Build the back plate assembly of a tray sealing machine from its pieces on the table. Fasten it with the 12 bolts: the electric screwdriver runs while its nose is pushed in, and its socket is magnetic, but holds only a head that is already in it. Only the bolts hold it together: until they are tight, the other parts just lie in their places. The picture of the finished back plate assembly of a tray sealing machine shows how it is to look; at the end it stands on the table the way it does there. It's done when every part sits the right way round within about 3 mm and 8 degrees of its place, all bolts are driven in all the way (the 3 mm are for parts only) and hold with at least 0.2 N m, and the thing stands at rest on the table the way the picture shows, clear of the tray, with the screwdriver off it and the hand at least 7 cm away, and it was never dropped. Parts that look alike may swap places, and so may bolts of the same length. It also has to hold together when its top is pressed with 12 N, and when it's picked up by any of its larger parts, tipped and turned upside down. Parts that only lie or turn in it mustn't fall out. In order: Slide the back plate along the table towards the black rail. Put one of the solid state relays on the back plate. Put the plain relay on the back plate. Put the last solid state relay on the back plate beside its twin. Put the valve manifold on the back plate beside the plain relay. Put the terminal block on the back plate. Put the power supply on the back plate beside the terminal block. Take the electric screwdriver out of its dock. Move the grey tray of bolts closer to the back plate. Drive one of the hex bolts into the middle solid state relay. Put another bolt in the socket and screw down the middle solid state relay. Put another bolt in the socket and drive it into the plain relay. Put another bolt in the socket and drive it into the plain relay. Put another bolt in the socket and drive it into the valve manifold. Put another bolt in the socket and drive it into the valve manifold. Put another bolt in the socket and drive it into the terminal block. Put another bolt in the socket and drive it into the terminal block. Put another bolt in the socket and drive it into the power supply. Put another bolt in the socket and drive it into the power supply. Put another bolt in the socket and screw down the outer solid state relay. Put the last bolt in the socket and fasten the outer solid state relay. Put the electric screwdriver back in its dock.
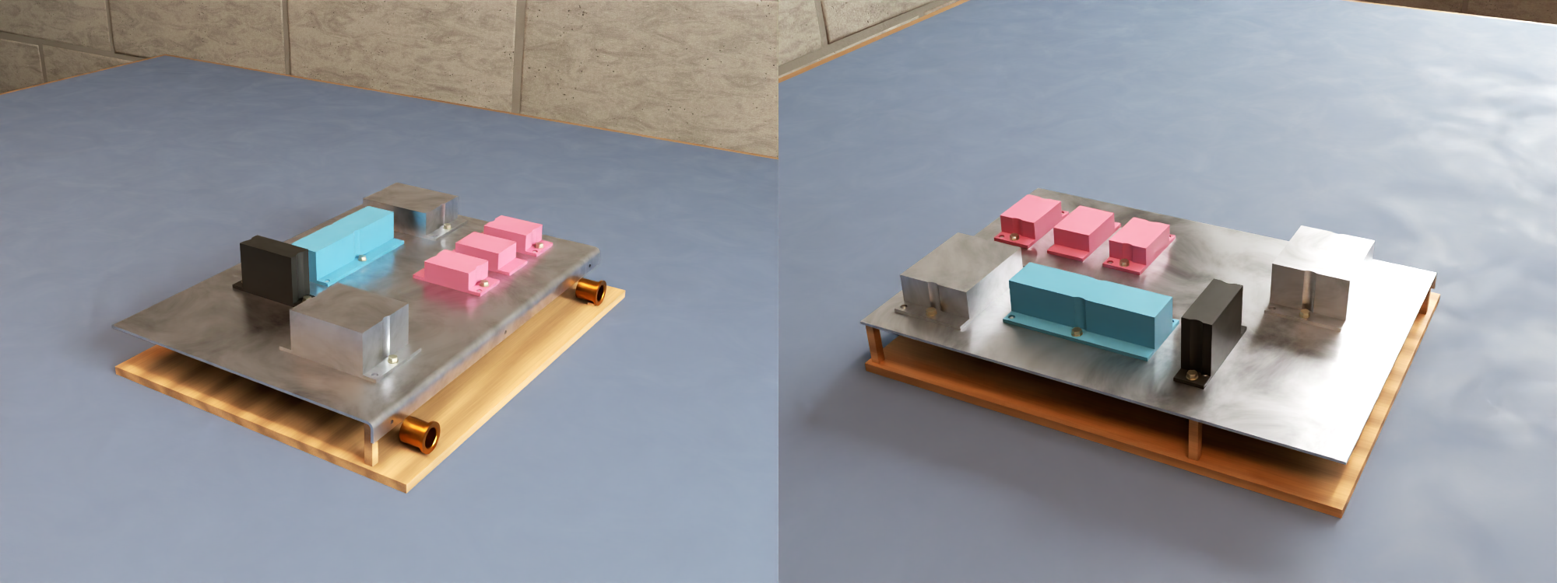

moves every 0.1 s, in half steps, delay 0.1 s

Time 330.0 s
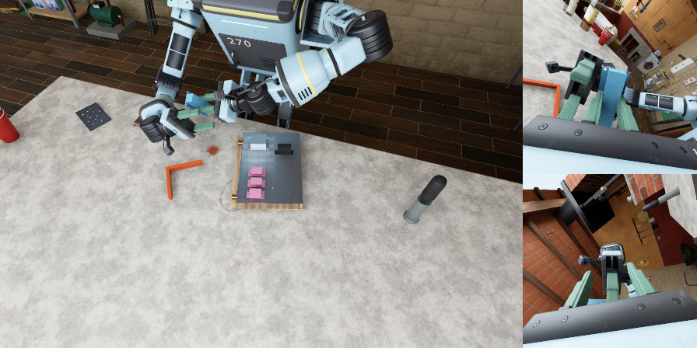C553 R456651415589461477543589515060e402687503 L448651430412534533514453587024e565600428

R473512507501500502500 L527490491498500499500
R462518511503500505500 L539486486496502501500
R453520514505500514500 L546488483485508500500
R448520515506500524500 L550496482472512503500e538496512
R450518518509500537500 L545506485455520505500e537506508
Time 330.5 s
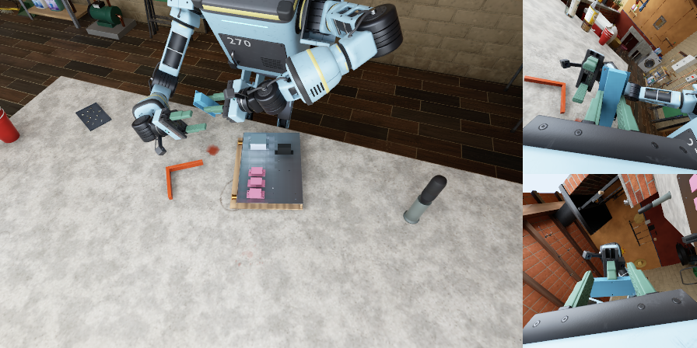C553 R447655417591466476539591516060e396686506 L456648427413536533517458589024e571597430

R454520517514500549500 L539518486441528505500e530514504
R454518517514500556500 L533524486432534507500
R453516514516498558500 L532530488428538508500
R453512514516498558500 L530524487426540507500
R452514516516500558500 L530524487426544507500
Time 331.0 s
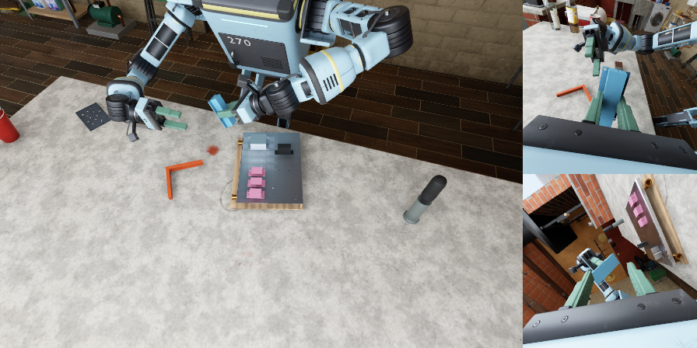C553 R434660421596512475495596528060e376671510 L467653423419549532543513589024e579600431

R449514520513500559500 L530526487428548506500
R447512521513500559500 L532528488431550504500
R447512521516500558500 L530530487432552505500
R447512519516500558500 L530530487435556503500
R445510519516500558500 L530530487437558502500
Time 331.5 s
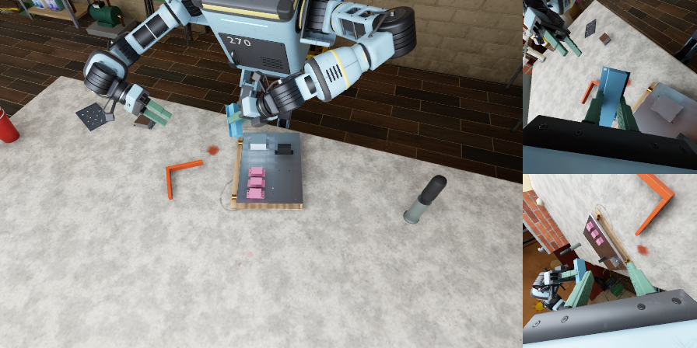C553 R420664427574564480446574540060e366653509 L476660419430566528571562534024e582601432

R443510520516500558500e490440485 L532530488439560503500
R441508521515498560500 L532528488441562503500e506504502
R441504521516498558500 L532526488444564502500
R447502519513500553500 L532526488444566500500
R454504517510500546500e502466486 L533528486449568499500
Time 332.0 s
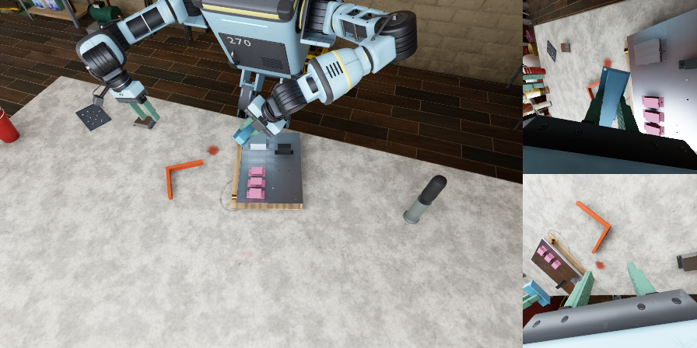C553 R404666432528596492417528547060e364638505 L484668416444579523566560454024e584603432

R468500512510500534500e501466490 L532528488451572497500e501510498
R478498506506500522500 L534526488453572496500
R489498503503500511500 L533524486456574495500
Re500492500 L533528486460576494500
L531528485462578494500
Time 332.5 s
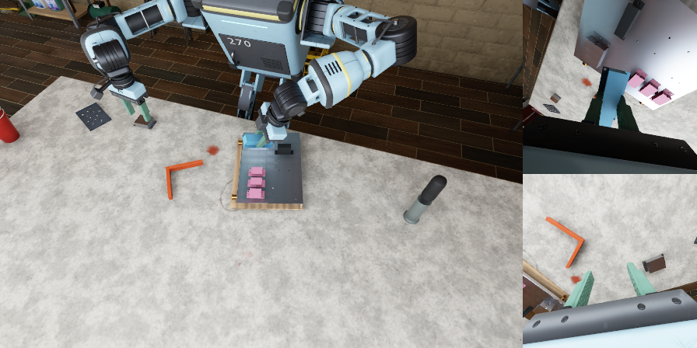C553 R396666435500600499413501549060e364631503 L494676412460590516515524404024e584606432

L532528488465578493500e497504497
L534528488469580492500
L534526488472582490500
L534526488474582489500e495504497
L534524488476582488500
